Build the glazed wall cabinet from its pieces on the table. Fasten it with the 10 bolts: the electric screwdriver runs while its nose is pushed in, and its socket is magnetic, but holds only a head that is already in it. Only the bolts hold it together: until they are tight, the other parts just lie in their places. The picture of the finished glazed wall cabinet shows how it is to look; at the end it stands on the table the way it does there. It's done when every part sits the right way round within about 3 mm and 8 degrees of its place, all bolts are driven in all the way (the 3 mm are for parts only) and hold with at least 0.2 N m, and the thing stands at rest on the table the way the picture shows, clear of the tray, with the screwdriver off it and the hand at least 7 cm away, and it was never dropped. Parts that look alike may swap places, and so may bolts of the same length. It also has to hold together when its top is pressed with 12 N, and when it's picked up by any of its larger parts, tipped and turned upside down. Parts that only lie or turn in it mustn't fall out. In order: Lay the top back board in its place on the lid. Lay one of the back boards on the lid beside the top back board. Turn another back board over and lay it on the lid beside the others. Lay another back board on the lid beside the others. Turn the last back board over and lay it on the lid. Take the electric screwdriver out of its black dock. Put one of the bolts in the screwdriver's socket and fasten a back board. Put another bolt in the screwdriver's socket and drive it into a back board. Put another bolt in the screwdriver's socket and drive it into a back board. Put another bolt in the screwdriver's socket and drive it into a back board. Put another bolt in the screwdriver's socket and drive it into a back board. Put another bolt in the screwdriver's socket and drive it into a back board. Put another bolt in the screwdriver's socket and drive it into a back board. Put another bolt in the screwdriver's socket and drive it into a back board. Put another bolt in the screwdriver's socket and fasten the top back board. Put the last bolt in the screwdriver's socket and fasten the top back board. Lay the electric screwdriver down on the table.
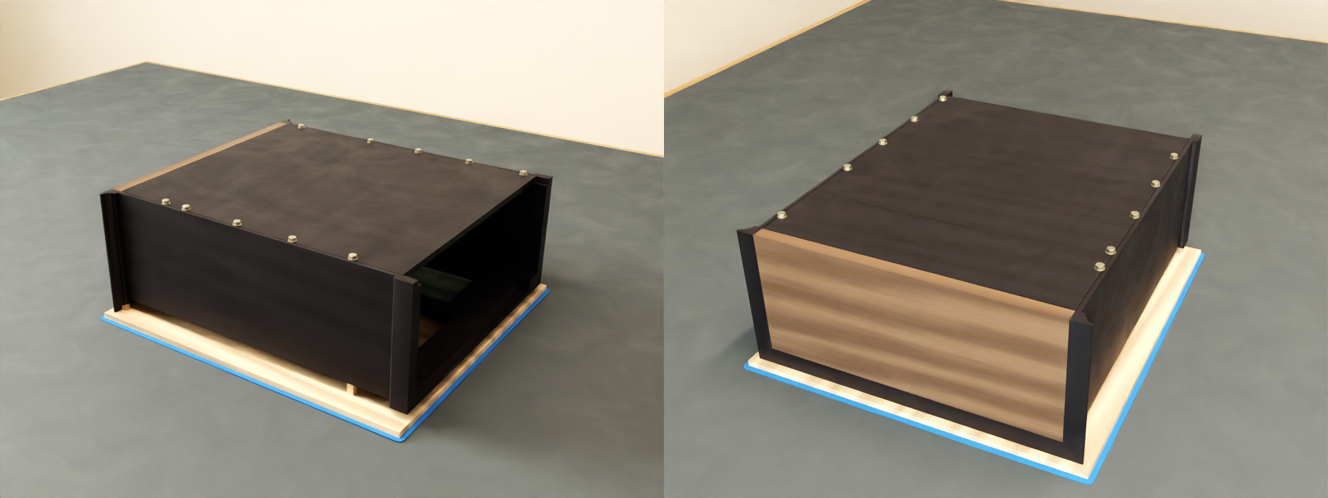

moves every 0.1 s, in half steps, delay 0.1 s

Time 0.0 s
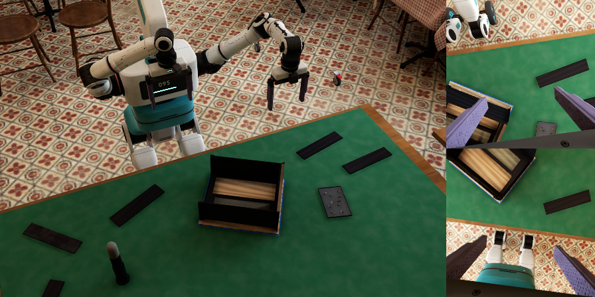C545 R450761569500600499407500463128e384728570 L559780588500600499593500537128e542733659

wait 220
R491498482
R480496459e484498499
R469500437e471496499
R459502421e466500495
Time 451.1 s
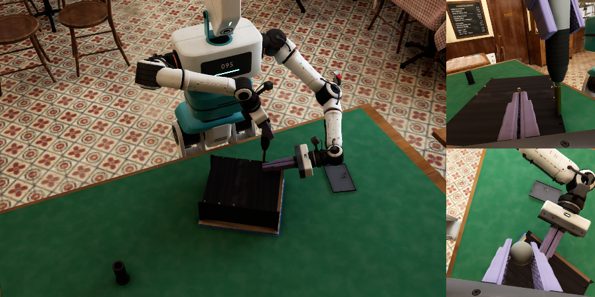C545 R540783549539591516537500407033e442703534 L534810531402521497497500600001e605783607

R500508500
hold
R498508499
hold
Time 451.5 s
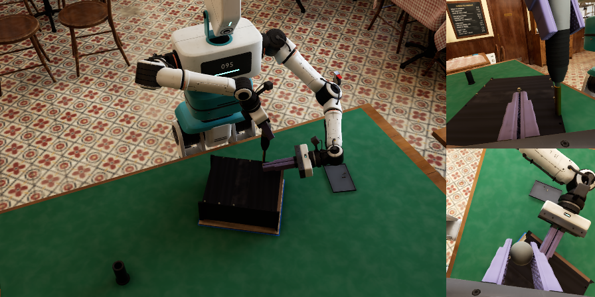C545 R540783549539591515537500407033e442703534 L534810531402521497497500600001e605783607

R500508500
R500510500
hold
hold
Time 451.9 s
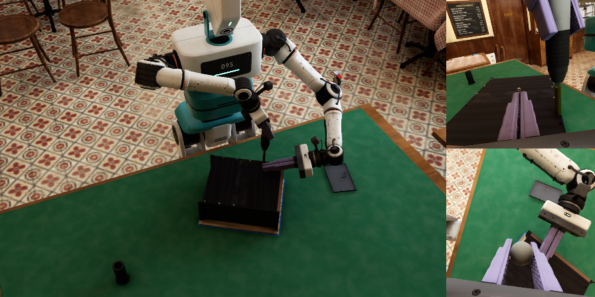C545 R540783549539591515537500407033e442703534 L534810531402521497497500600001e605783607

R501510498
hold
hold
hold
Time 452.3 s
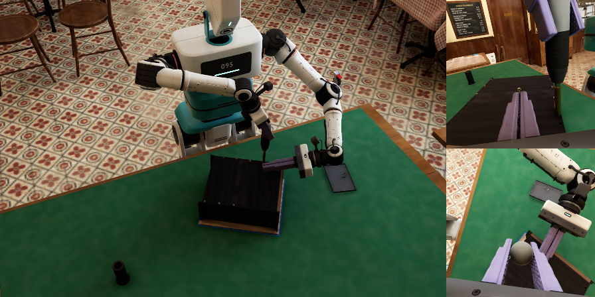C545 R540783549538591516538500407033e442703534 L534810531402521497497500600001e605783607

hold
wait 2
R501504498
R499498497
R499498497
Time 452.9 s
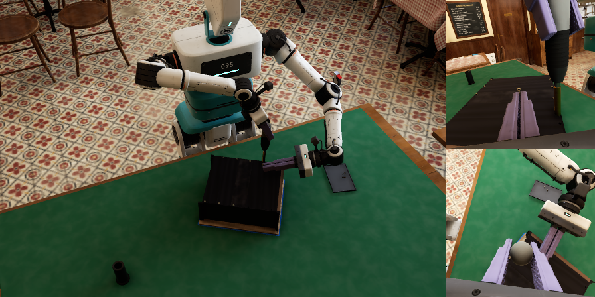C545 R540783549538591516538500407033e442703534 L534810531402521497497500600001e605783607

hold
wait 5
R500502500
R500494500
R501484498
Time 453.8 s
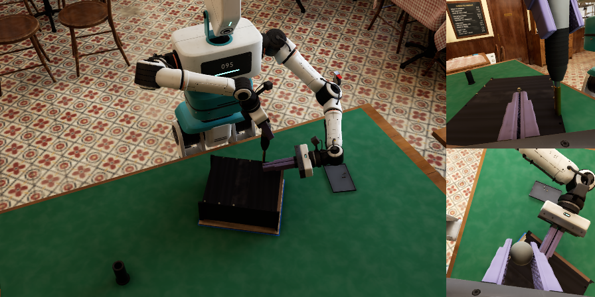C545 R540782549539591516537500407033e441703534 L534810531402521497497500600001e605783607

R499464496
R499446491
R498440476
R495442458
